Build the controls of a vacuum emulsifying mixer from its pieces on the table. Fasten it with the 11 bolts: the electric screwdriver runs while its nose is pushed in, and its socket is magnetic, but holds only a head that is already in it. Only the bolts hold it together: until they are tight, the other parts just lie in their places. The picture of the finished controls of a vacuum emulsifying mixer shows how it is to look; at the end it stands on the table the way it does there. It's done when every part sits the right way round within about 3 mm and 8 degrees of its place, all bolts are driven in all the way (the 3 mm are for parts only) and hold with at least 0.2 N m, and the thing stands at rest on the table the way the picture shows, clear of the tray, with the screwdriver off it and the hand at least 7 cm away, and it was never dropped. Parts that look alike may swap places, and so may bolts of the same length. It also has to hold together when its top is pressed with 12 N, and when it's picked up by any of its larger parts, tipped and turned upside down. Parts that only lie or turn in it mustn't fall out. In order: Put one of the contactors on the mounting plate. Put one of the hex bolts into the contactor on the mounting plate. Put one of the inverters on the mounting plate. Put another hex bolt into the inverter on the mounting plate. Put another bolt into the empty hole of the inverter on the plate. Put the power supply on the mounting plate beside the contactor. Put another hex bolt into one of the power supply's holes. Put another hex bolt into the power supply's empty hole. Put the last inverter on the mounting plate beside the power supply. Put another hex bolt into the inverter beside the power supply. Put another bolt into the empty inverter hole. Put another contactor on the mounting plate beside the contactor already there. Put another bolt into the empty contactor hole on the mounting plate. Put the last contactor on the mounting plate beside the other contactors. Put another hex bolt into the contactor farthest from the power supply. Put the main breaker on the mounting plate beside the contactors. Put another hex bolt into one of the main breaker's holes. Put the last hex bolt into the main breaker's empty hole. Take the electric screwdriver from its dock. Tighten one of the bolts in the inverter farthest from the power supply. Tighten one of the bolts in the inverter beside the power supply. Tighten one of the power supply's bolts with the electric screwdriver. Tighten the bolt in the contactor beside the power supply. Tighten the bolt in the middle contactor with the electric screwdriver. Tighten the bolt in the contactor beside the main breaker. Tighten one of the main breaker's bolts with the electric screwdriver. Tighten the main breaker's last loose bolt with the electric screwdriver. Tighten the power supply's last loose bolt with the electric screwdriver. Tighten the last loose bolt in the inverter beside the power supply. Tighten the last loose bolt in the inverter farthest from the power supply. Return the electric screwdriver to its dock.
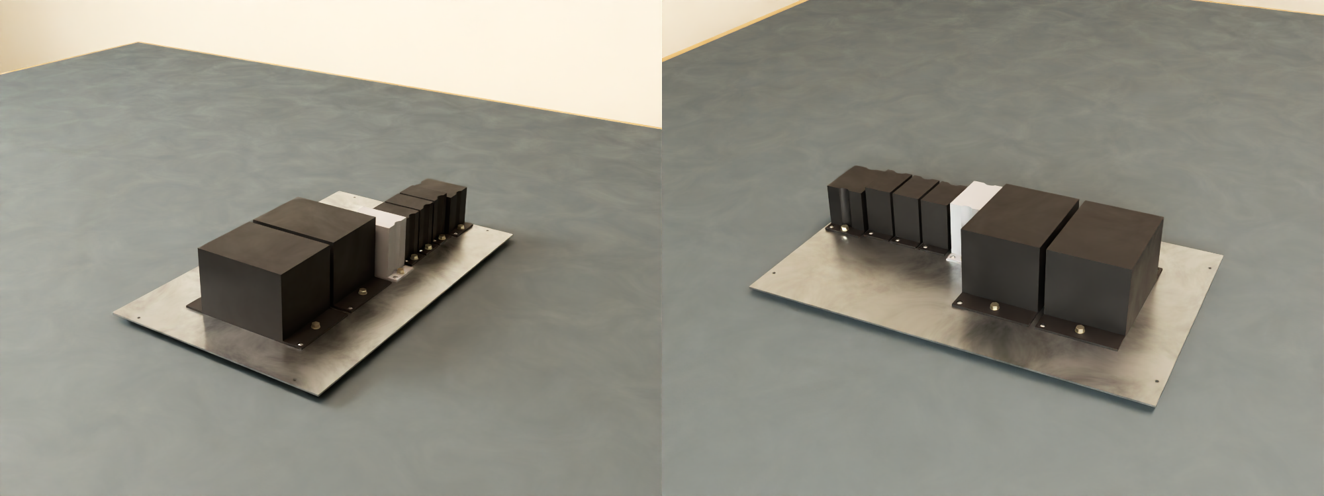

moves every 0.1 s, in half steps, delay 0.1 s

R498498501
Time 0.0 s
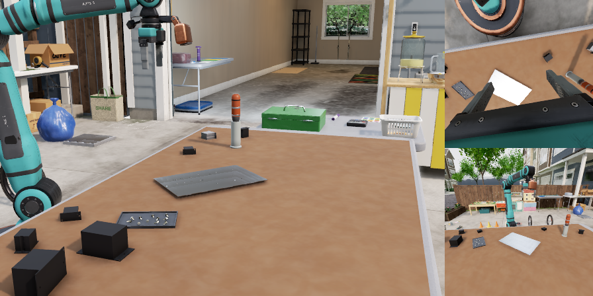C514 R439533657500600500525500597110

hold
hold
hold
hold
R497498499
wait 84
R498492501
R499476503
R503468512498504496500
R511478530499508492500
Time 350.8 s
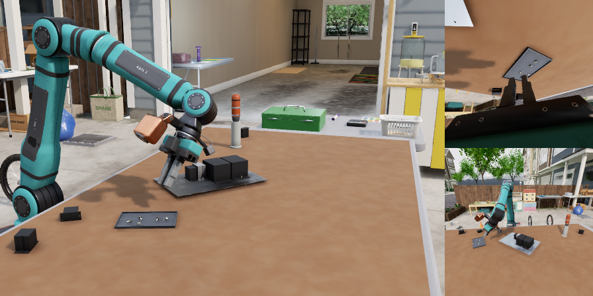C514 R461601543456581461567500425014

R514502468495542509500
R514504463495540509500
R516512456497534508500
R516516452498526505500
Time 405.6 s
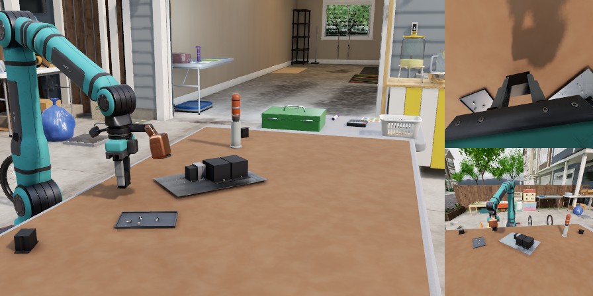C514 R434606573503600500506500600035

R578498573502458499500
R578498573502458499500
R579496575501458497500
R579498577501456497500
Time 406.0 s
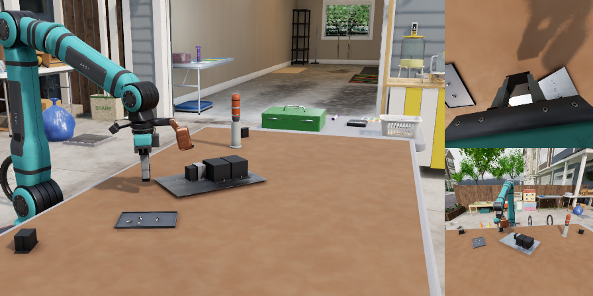C514 R446606584503600500482500598035

R577498576501458497500
R573500568502460499500
R563506560502468499500
R555518550502476499500
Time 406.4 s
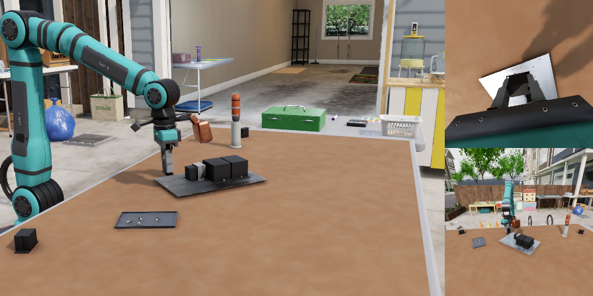C514 R461606599503600501456500590035

R538524536
R522528521
R508520509
R502510504
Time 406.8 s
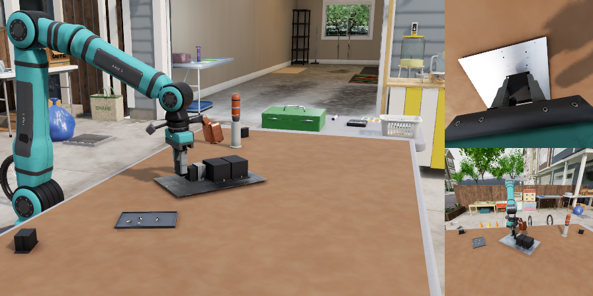C514 R467611603503600502451500587035

hold
hold
R498498501500498500500
hold
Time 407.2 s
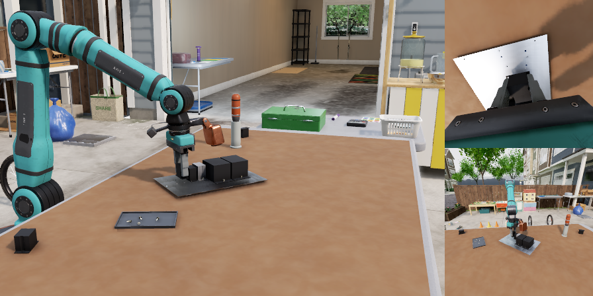C514 R467612604503600502451500587035

hold
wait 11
R503502503
R507510506
R507514506
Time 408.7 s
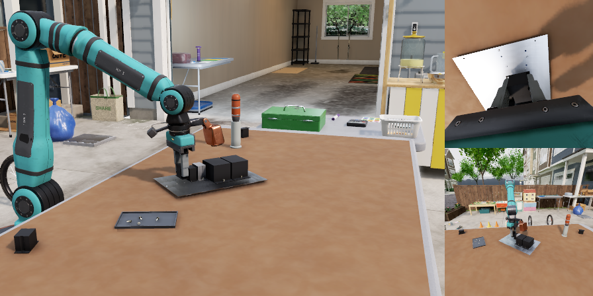C514 R468612604503600502450500587035

R502514504
R499510503
R498508501
R498504501
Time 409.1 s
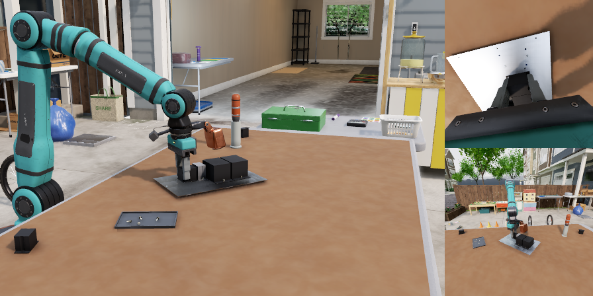C514 R468615604503600502450500587035

R498502501
hold
hold
hold
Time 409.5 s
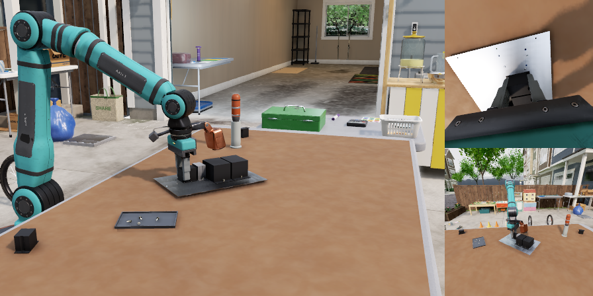C514 R468615604503600502450500587035

hold
hold
hold
hold
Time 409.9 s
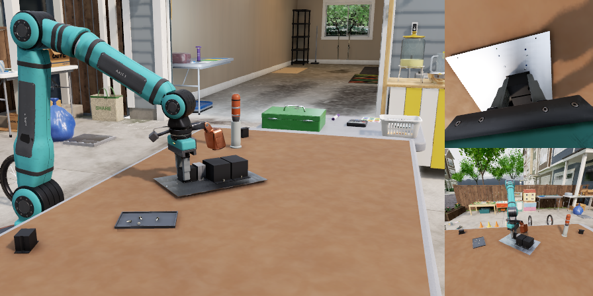C514 R468615604503600502450500587035

hold
hold
hold
hold
